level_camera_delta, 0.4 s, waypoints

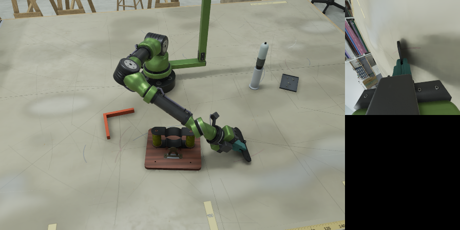R 258 865 667, 78 62 9, -61 79 -7, 4. Camera 1652, 0 72 70, 100 0 0

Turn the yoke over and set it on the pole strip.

R500502500500500499515
